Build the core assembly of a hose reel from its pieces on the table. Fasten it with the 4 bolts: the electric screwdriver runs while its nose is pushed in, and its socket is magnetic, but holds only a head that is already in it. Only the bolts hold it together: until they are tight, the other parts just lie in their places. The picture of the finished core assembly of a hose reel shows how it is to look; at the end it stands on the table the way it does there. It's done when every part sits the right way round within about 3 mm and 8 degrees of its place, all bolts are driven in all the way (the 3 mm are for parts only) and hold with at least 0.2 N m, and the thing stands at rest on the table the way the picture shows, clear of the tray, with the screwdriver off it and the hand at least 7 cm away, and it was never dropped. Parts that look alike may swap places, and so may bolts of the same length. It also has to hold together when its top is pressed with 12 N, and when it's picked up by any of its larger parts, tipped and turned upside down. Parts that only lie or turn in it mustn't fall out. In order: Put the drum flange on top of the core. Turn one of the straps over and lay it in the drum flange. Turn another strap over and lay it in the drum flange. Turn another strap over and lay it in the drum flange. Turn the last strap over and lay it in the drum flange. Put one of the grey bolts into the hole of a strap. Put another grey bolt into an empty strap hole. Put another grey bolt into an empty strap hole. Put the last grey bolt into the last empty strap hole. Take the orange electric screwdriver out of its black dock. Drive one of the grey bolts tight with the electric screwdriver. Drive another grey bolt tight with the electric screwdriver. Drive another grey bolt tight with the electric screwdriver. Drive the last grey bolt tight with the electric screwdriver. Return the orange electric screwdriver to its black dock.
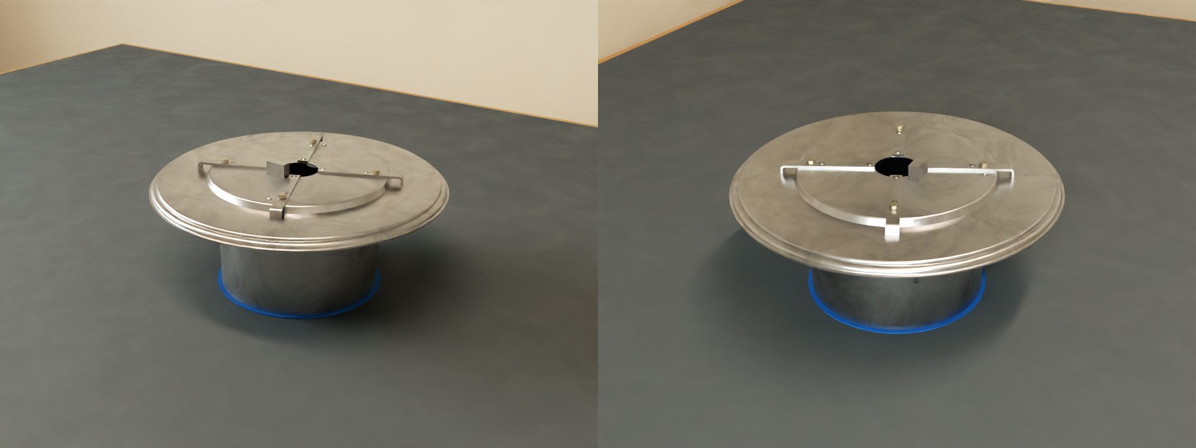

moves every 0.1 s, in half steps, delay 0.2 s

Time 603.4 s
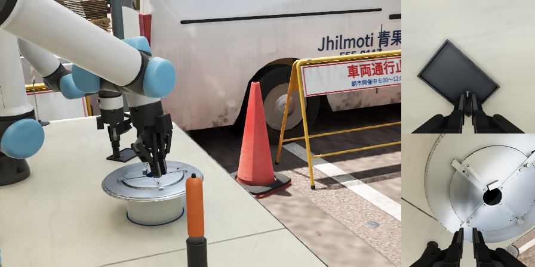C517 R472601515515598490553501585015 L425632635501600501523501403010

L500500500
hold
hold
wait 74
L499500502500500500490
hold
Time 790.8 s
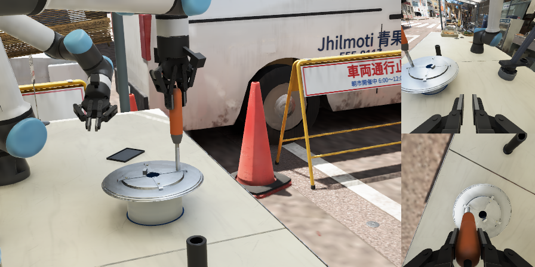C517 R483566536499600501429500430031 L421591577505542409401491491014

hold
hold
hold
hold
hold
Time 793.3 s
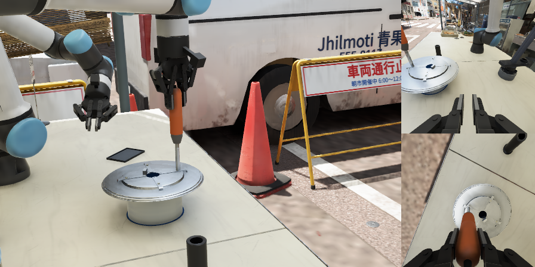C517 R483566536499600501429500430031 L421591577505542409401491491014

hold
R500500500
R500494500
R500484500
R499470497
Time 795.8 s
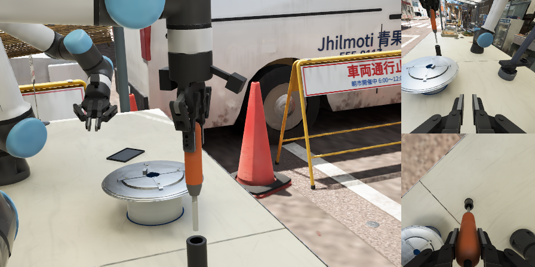C517 R495565455499600500463500407031 L421591577505542409401491490014

hold
hold
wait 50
R502504501
R502516501
R499530502
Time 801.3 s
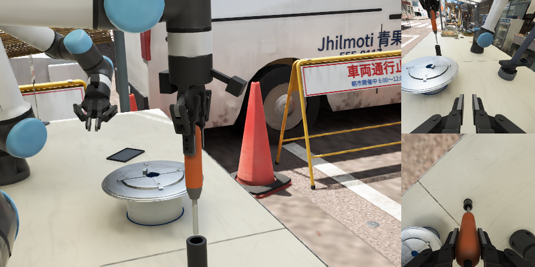C517 R495566455500600500463500407031 L421591577505542409401491491014

R499542502501500498500
R497556501
R496566500
R497566501
R500556500
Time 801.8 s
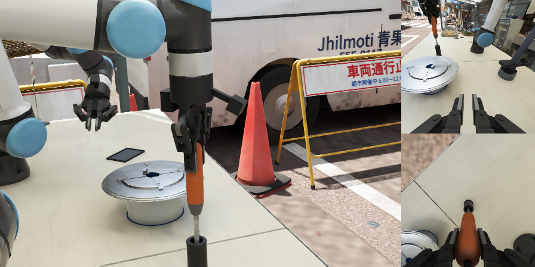C517 R495576455500600500463500407031 L421591577505542409401491490014

R501540498
R501522498
R502510501
R500506500
hold
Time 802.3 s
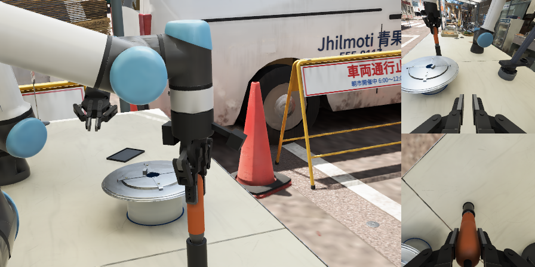C517 R495590455500600500463500407031 L421591577505542410401491490014

R502500501
hold
hold
hold
hold
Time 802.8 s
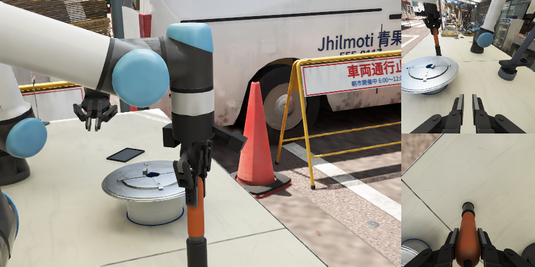C517 R495591455499600500463499407031 L421591577505542409401491491014

hold
hold
hold
R502502501501500498524
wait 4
R498492499
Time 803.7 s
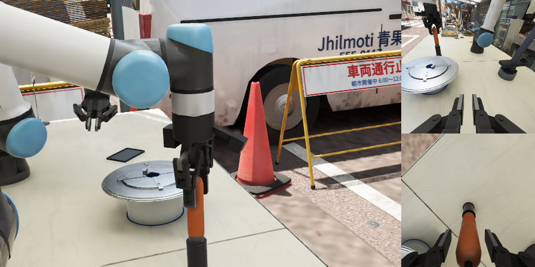C517 R495591455500600500463500407055 L421591577505542409401491491014

R499480497
R499460497
R498442499
R500430500
R502430501
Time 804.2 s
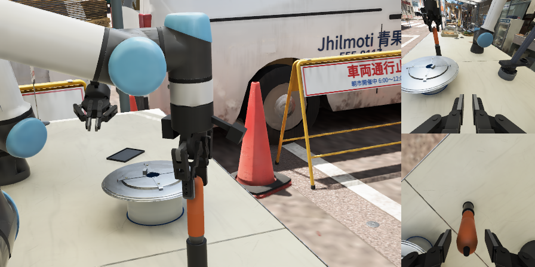C517 R495584455500600500463500407055 L421591577505542409401491491014

R502446501
R500464500
R501482498
R501494498
hold
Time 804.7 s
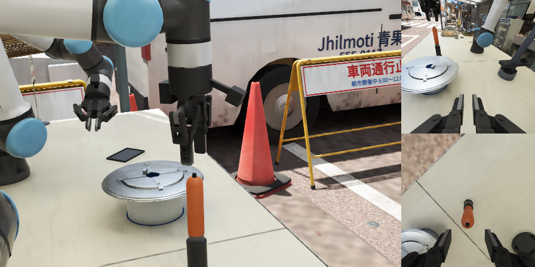C517 R495570455501600500463500407055 L421591577505542409401491491014

hold
hold
hold
hold
hold
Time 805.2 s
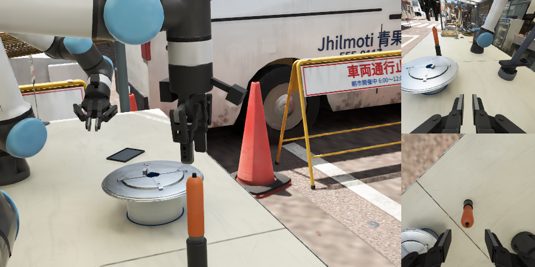C517 R495569455500600500463500407055 L421591577505542409401491491014

hold
hold
hold
hold
hold
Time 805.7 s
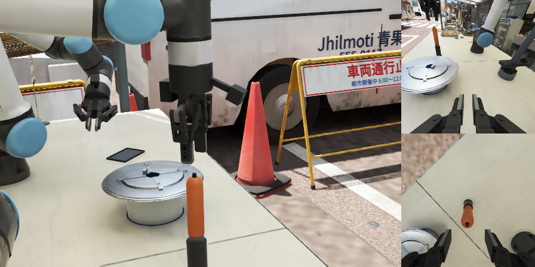C517 R495569455500600500463500407055 L421591577505542409401491491014

done
